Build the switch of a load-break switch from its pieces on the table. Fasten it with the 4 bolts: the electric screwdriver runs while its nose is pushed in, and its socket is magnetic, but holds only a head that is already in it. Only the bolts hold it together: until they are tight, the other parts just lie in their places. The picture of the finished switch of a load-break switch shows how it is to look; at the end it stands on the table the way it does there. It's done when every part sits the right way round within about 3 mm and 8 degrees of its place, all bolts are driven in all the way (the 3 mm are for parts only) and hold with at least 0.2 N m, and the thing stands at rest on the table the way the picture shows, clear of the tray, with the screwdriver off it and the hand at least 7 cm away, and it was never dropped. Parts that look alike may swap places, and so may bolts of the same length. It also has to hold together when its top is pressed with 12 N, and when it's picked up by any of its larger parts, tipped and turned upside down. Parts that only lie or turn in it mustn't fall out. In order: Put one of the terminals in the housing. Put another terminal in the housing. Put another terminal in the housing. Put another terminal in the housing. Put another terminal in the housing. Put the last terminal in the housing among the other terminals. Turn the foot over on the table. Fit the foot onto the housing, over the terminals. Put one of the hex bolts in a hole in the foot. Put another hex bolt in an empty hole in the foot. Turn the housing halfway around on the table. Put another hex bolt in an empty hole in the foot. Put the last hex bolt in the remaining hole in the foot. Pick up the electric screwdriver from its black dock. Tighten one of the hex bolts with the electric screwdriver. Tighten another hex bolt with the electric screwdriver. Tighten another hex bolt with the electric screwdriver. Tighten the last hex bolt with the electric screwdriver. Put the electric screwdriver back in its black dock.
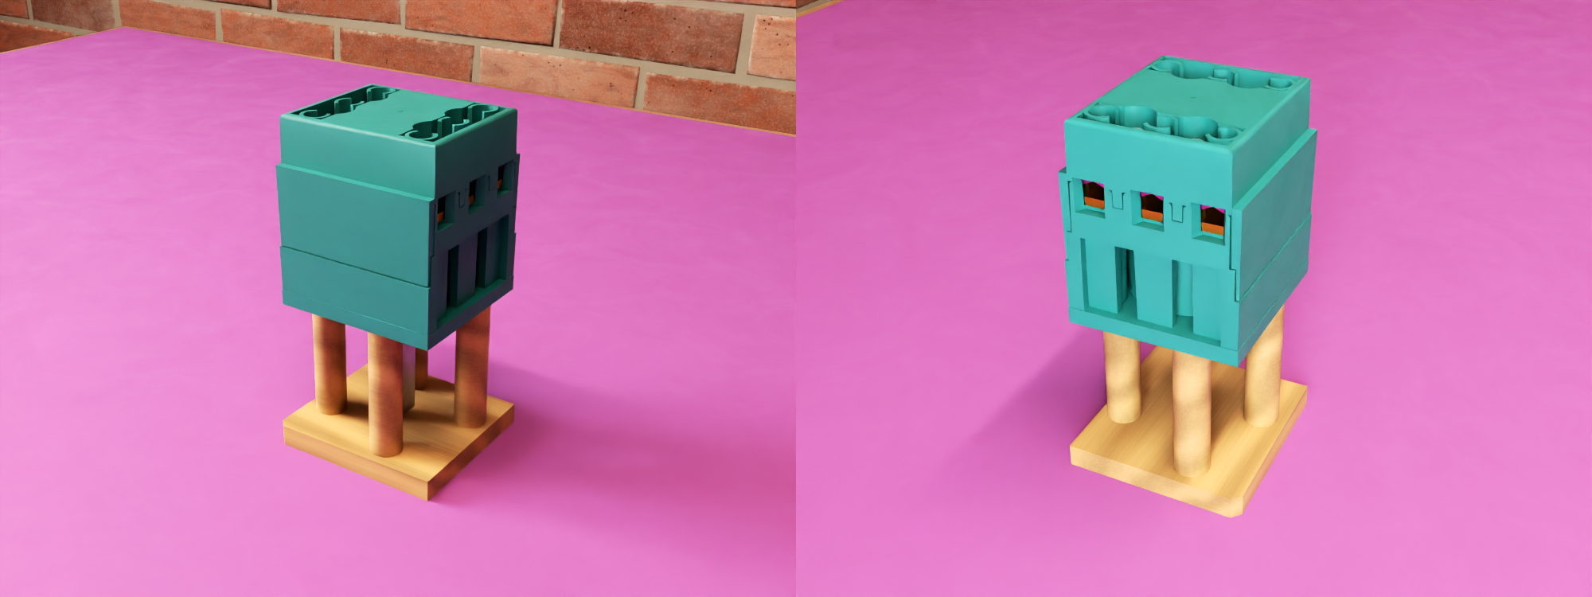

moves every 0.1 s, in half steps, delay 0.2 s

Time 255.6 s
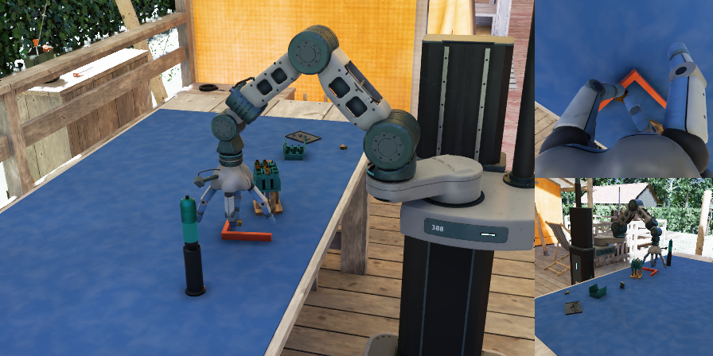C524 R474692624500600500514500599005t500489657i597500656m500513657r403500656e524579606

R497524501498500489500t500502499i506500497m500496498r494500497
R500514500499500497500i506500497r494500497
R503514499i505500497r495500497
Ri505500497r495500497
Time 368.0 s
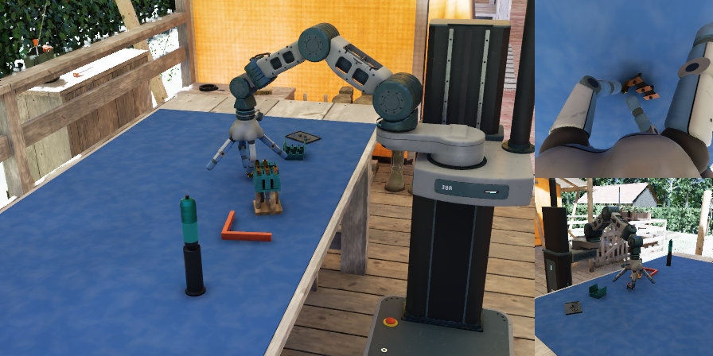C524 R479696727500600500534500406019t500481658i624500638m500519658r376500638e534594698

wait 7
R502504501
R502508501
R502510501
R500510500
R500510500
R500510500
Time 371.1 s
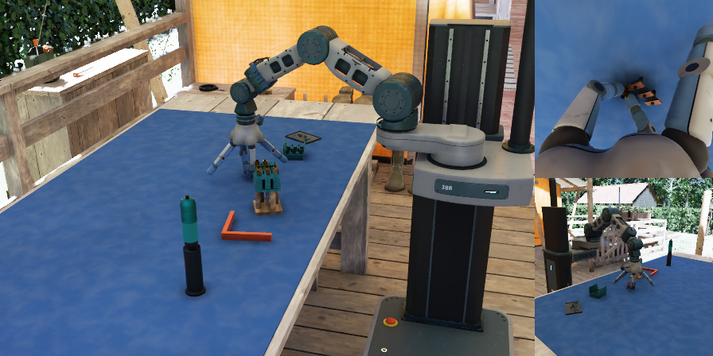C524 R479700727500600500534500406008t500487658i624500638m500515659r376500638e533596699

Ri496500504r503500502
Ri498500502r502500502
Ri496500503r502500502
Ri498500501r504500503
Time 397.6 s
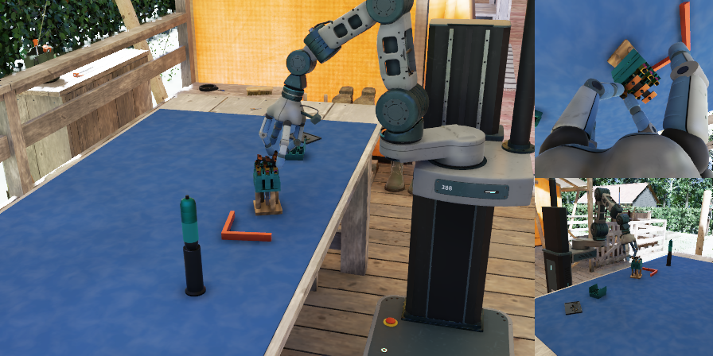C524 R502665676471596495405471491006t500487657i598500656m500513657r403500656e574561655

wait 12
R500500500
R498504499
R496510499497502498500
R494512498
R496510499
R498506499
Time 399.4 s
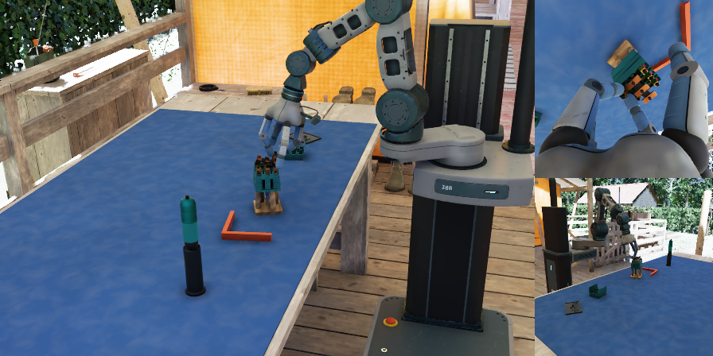C524 R502666676472596494404472492006t500487657i598500656m500513657r403500656e573561656

R500506500
R503504499
R506502499
R504500498501500491500
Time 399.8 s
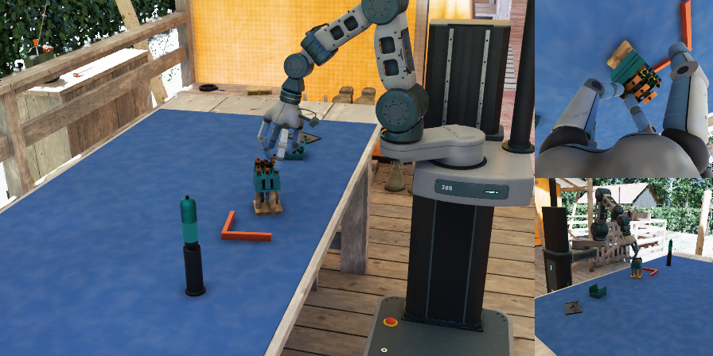C524 R501668676472596494404472492006t500487657i598500656m500513657r403500656e571562657

R497500501502500482500
R491500499503500478500
R491500499502500475500
R492500497501500477500
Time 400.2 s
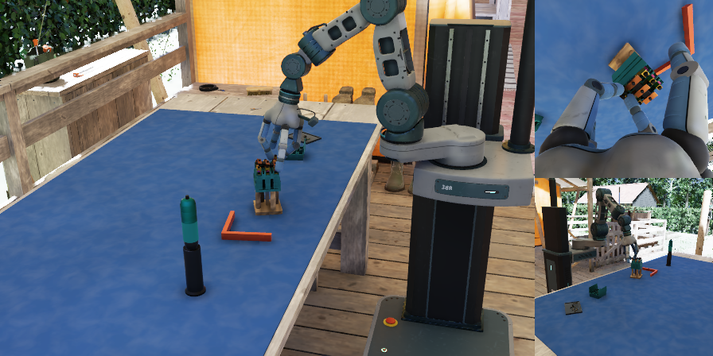C524 R502668676478597494403478492006t500487657i598500656m500513657r403500656e570562657

R494502498502500479500
R496502499503500485500
R496502499501498491500t500509496
hold
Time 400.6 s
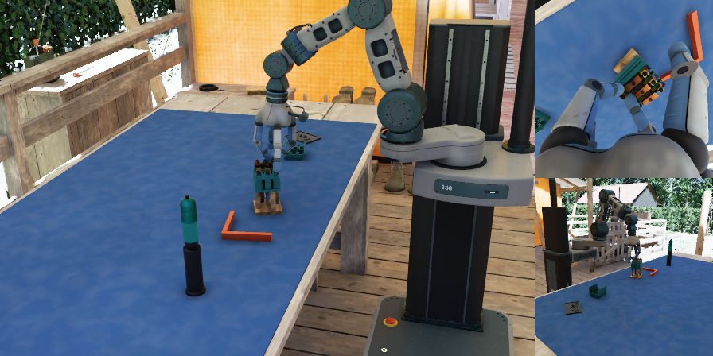C524 R501668675494600496400494492006t500487657i598500656m500513657r403500656e562565658

R499502497m500488494
Rm500489494
R499502497501500503500
R498502499499500504500
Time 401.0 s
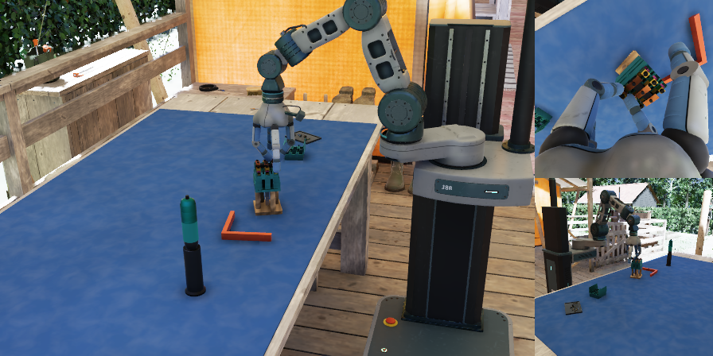C524 R500669675498600496400498491006t500486658i598500656m500512656r403500656e560566658

R498502499498500506500
R498502499499500504500
R500500500500500500500
hold
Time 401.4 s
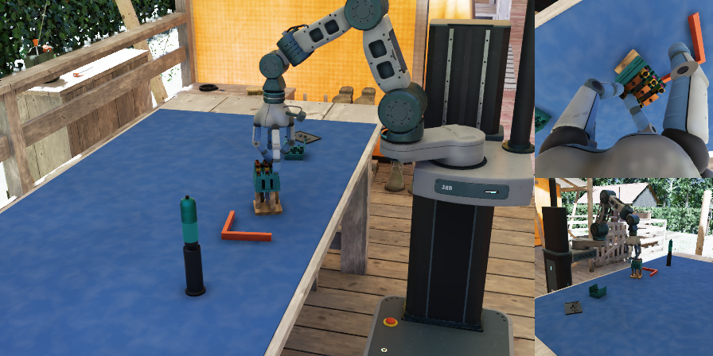C524 R500669675496600496400495492006t500486658i598500656m500512656r403500656e561565658

hold
R498500499
hold
Rt500510495
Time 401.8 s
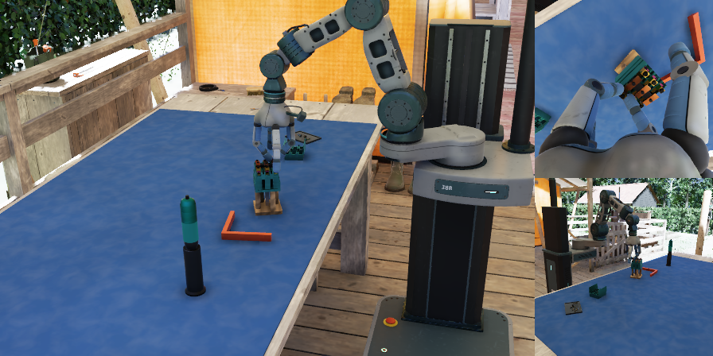C524 R500668675496600496400495492006t500486658i598500656m500512656r403500656e561565658

Rm500490495
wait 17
Rt500510494
hold
hold
hold
hold
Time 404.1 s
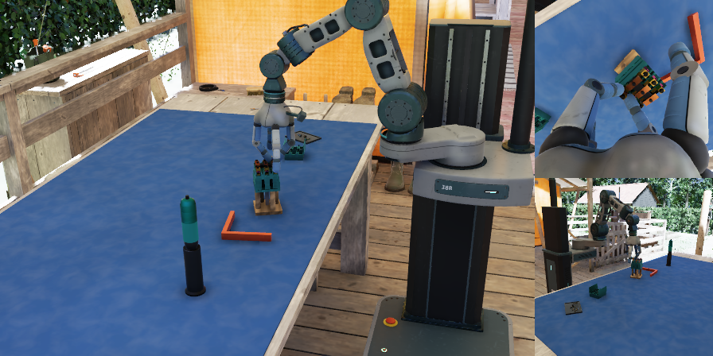C524 R500668675496600496400495491006t500487657i598500656m500513657r403500656e561565658

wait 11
R500500500501500498500
R500494500
R499488497
R501486498
R501484498
R500480500501500498500t500508496m500488494
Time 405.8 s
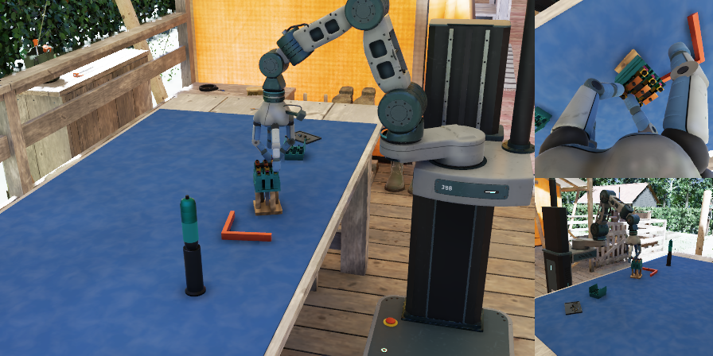C524 R500667675496600496400496491006t500487656i598500656m500513657r403500656e561565658

R500474500503500495500
R498470499506498494500
R498468499506498494500m500487493
R498480499
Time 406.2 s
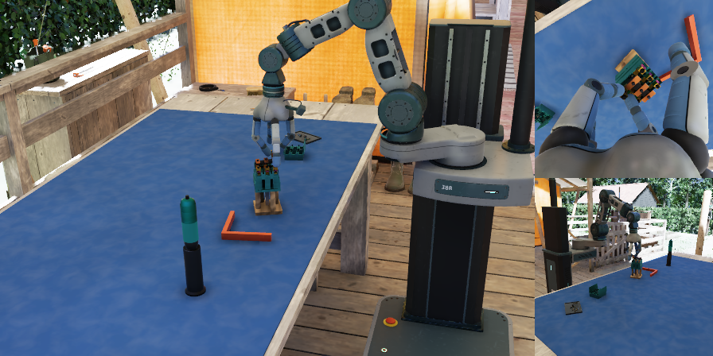C524 R500663675498600497400497491007t500488656i598500656m500514657r403500656e562564657

R500492500
hold
hold
hold
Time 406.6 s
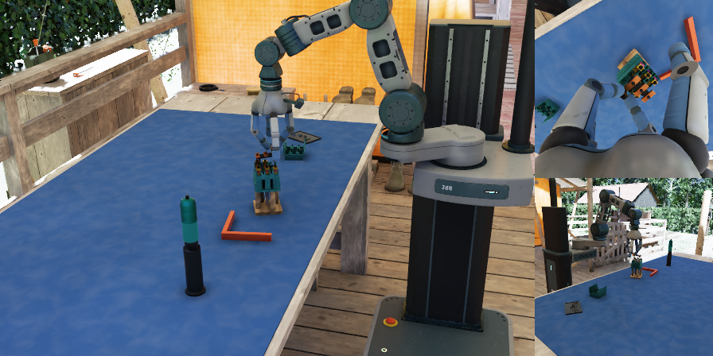C524 R500659675500600500400500490007t500488656i598500656m500514657r403500656e563564656

R500500500
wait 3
Rt500507497m500486493
hold
hold
Rt500508496m500487493
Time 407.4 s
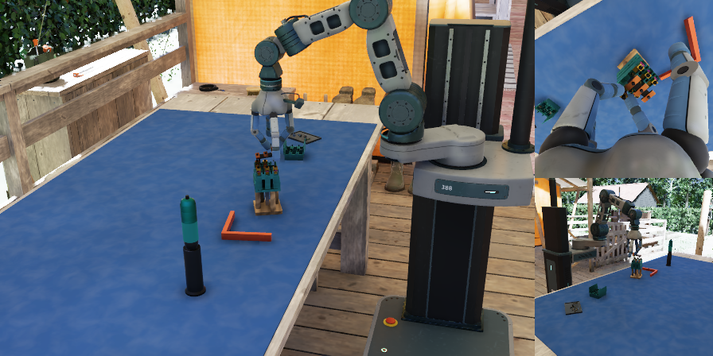C524 R500659675500600500400500491007t500488656i598500656m500514657r403500656e563564656

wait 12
Rm500486492
hold
hold
hold
hold
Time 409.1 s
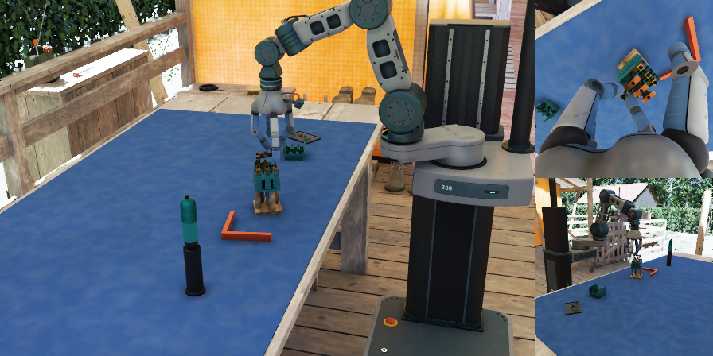C524 R500659675500600500400500491006t500488657i598500656m500513657r403500656e563564656

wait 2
R502502501499500504500
R506506502495498518500
R512512503489498534500
R516516506485500540500
R514518505485500540500
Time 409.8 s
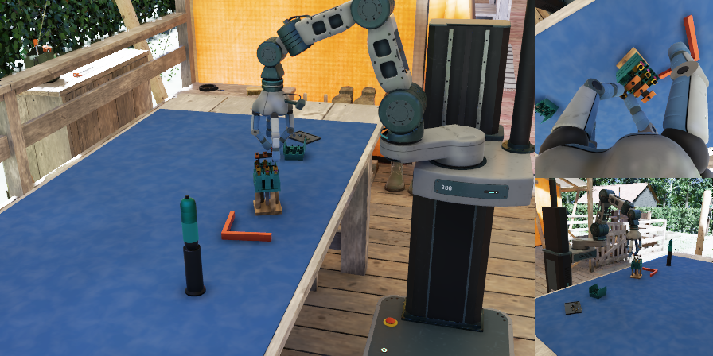C524 R500660675495600499401495490006t500488657i598500656m500513657r403500656e565563655

R508522503489500527500
R504522501494500513500
hold
hold
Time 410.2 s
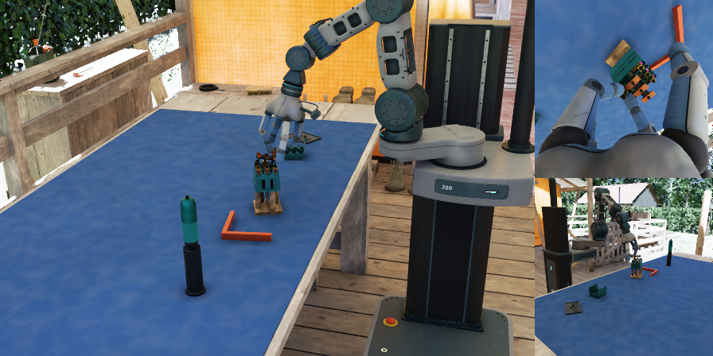C524 R502663676470595490405470491006t500488657i598500656m500513657r403500656e574561657

hold
R500500500
hold
hold
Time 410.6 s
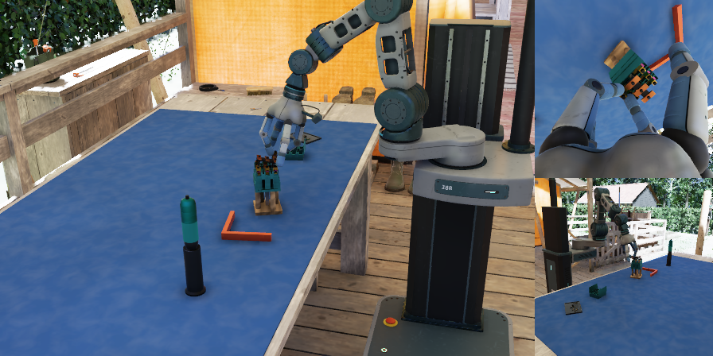C524 R502665676469594489406468492006t500488657i598500656m500513657r403500656e574561658

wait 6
Rt500507497
hold
hold
Rt500508496
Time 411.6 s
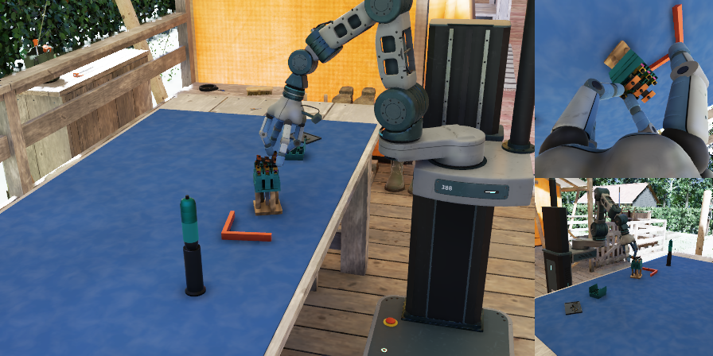C524 R502665676469594489406468492006t500487657i598500656m500513657r403500656e574561658

hold
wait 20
R500502500
R498504499498500496500
R496508499497498493500
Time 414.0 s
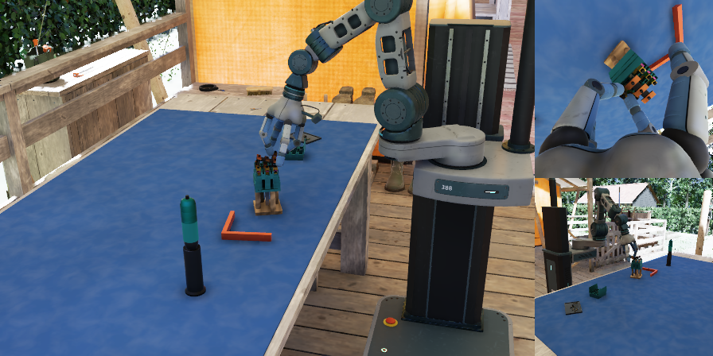C524 R502665676469594489406468492006t500487657i598500656m500513657r403500656e574561658

R496510499497498493500
R498512499499500497500
R498508499
hold
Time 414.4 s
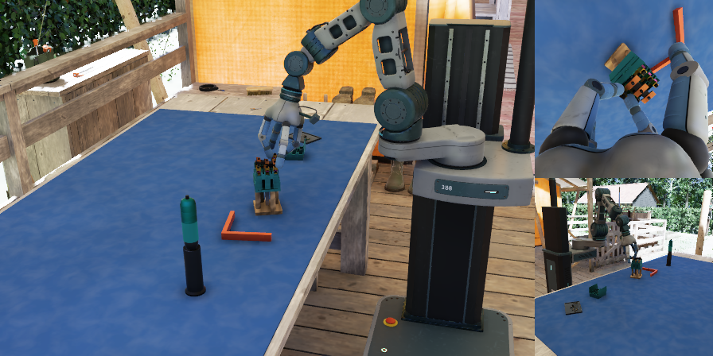C524 R502667676473595487404472491006t500487657i598500656m500513657r403500656e571562659

R503502499
R506502499499500497500
R501500498501500488500
R496500499502500479500
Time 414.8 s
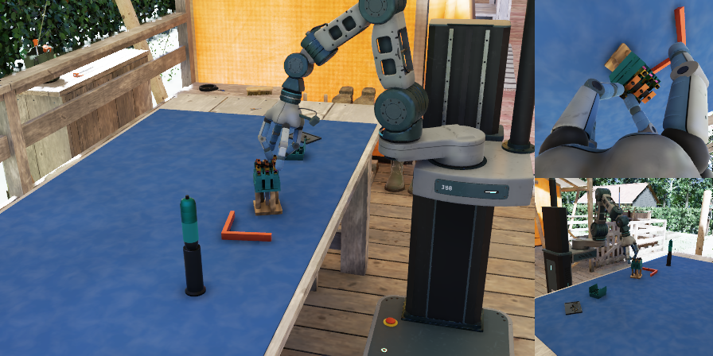C524 R502668676473595488404472492006t500487657i598500656m500513657r403500656e570562659

R491500499501500477500
R491500499501500477500
R494500501503500478500m500487493
R494500501503500481500
